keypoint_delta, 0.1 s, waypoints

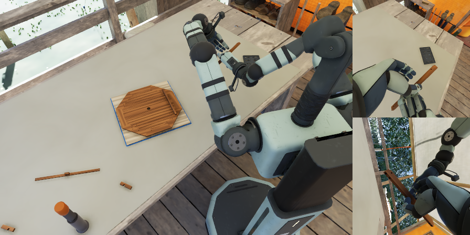R 192 792 971, -13 50 85, -66 -69 30, 3, tips 15 27 91, 16 48 92, 6 38 53, -8 36 47. L 206 744 996, 75 59 -31, 10 -56 -82, 24, tips 12 -21 104, 18 -57 105, 4 -57 105, -11 -58 102. Base. Camera 994, -3 79 62, 100 4 0

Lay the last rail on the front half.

R500500500497496501503502498t500506498i501494496m500500500r500499501 L500500500501498496500503503t500500500i500500500m500500500r500500500 B500500500
